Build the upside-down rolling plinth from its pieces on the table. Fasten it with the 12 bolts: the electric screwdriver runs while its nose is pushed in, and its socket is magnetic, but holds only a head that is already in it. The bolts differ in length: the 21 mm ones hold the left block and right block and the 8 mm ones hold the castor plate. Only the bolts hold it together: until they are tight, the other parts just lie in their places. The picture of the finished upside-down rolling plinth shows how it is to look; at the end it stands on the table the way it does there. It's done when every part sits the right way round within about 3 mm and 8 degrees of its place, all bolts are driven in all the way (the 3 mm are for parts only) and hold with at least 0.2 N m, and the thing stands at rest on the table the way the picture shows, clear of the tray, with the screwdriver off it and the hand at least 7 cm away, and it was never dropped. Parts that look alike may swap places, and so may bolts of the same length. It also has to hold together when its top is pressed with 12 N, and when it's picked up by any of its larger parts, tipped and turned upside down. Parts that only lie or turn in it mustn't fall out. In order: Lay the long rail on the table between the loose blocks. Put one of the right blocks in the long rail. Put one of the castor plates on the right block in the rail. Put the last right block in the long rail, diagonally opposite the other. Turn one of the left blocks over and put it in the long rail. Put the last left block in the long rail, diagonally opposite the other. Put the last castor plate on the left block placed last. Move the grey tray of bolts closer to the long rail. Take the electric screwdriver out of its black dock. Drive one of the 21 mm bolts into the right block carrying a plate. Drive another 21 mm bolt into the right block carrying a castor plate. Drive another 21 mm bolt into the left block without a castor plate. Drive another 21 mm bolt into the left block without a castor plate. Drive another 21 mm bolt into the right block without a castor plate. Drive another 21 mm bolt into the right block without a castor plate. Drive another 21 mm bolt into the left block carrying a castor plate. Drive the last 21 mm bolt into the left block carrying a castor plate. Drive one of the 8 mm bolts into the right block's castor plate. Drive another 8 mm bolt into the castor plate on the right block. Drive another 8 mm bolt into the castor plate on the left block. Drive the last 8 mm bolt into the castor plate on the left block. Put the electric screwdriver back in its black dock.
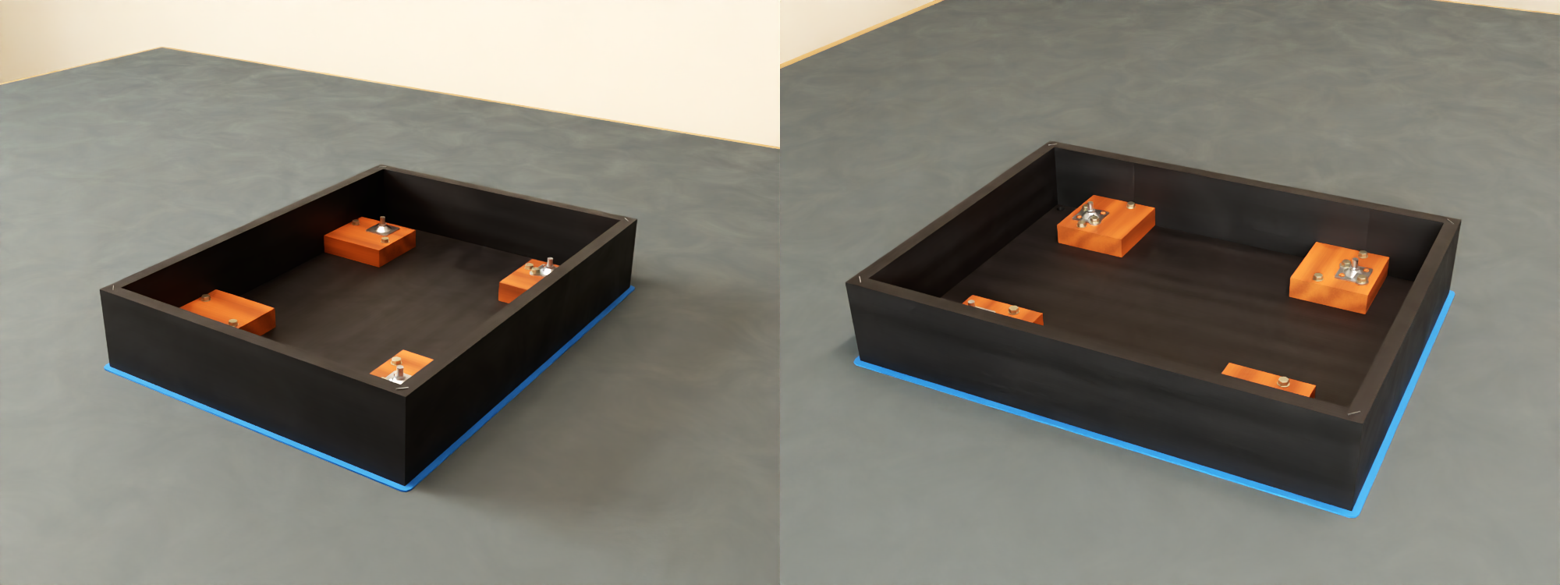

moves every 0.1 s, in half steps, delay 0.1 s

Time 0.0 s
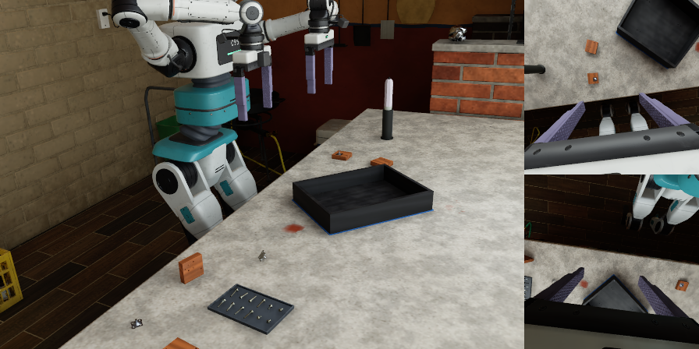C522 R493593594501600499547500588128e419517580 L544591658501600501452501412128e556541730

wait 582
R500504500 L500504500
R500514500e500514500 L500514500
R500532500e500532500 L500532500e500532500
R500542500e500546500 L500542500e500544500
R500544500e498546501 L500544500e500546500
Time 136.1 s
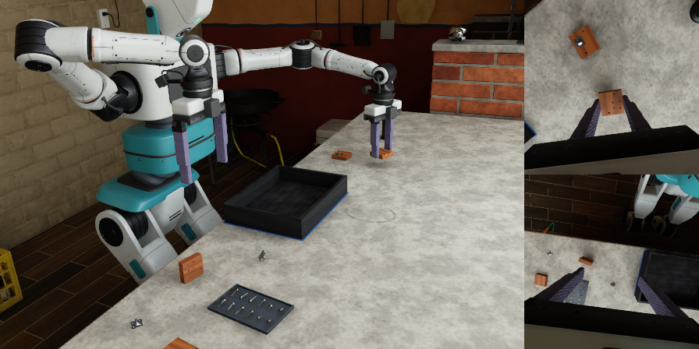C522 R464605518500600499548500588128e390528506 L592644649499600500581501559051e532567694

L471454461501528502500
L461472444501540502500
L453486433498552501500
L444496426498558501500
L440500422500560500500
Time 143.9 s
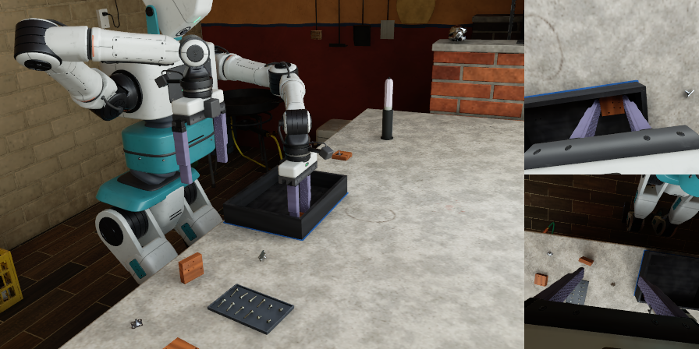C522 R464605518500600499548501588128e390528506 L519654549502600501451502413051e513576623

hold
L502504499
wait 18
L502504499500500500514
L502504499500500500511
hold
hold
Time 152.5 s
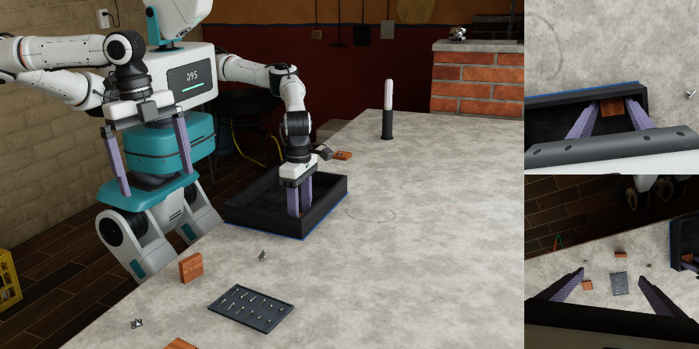C522 R442597482513599493581493559128e362536510 L519655549502600501451501413062e513576623

R453514458503520494500
R455518461506518494500
R460524465509516495500e472536500
R463530471509514495500e476542498
R469534474509514495500e480546497
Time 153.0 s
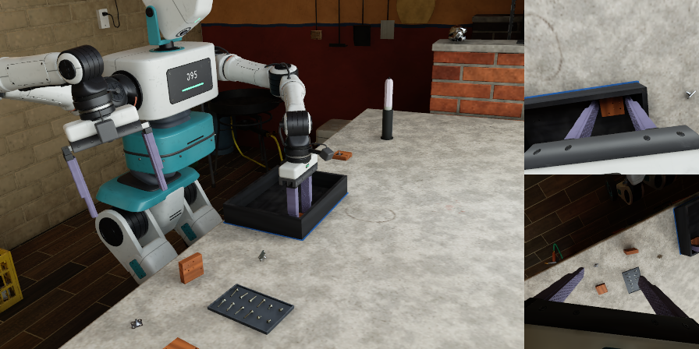C522 R430603471519598497588484544128e353547511 L519655548502600501451501413062e513576623

R475538480509512495500e485546494
R481540483510508497500e491546492
R489542488510506497500e499546489
R494544490511504499500e505546488
R501540490509502500500e508542486
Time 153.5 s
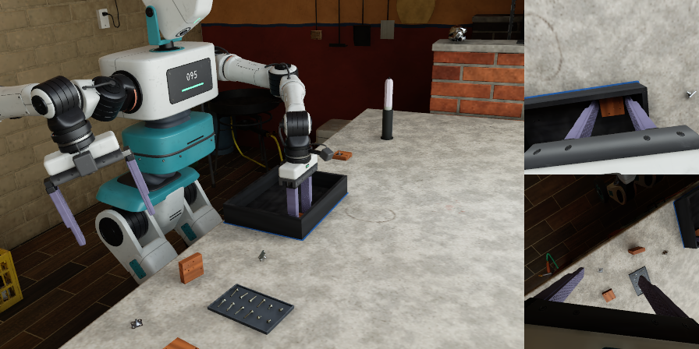C522 R426614467524597506591476535128e351560509 L519655549502600501451501413062e513577623

R508538493509500500500e512538484
R511536496507498501500e516532484
R514534497505498502500
R516530496504498503500e523524485
R517524493502496503500 Le500496500
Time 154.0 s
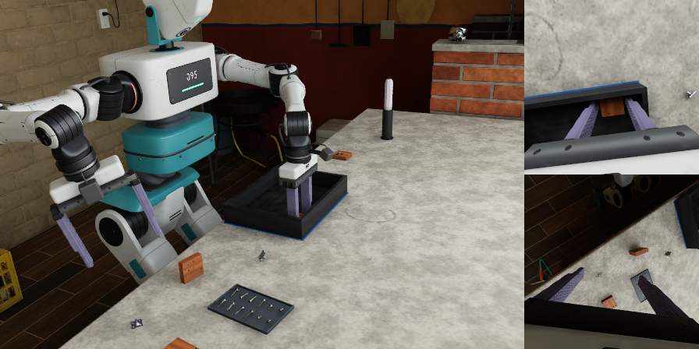C522 R429624465523597512590474535128e356568505 L519655549502600501451501413062e513577623

R518520492502494503500e527518483
R518516492500494504500
R516512491499496507500e528508484
R515504489497496506500
R511502487495496507500e525492488
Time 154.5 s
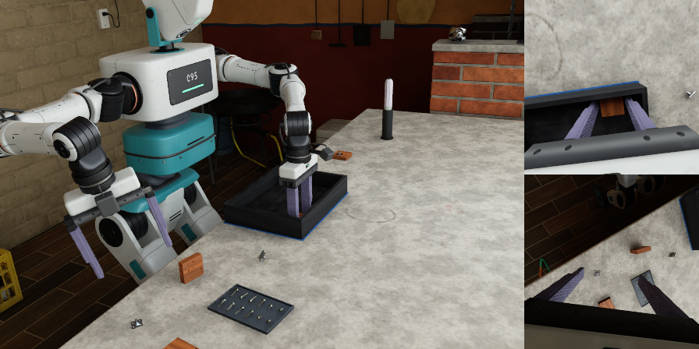C522 R434627463517598514590479539128e363571500 L519655549502600501451501413062e513576623

R509498483495496507500e525488488
R508494482495496507500e523486492 Le501504502
R505494484493496508500e521488493
R503488480492498507500e518486495
R498488480493498508500e514484497 Le504502500
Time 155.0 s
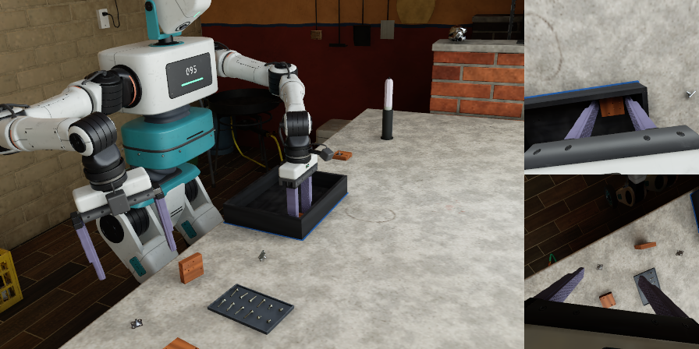C522 R435626458510599509589488543128e370567498 L519655549502600501451501413062e513575622

R496486481492498507500
R494472478491500508500e512476498
R495474480492500507500
R493486483494500506500e512482500
R494490485494500506500
